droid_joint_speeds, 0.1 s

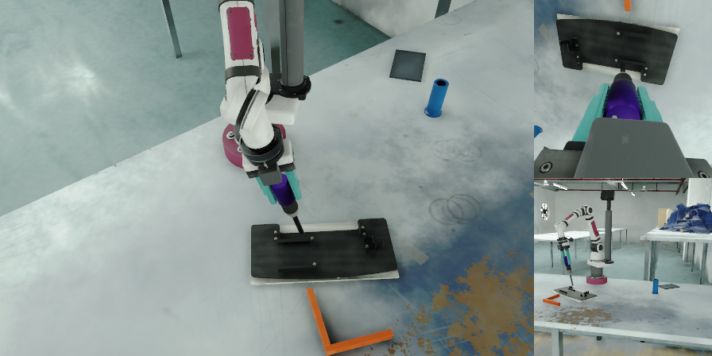R joints -17 16 107 -7 74 -25, 312 148 207, -14 18 -97, 24 -95 -21, 37. Camera 812 264 857, -63 -18 -76, -21 98 -6

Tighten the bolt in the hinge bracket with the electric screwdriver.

[-0.64, 0.18, -0.34, -0.28, 0.05, 0.78, 1.00]
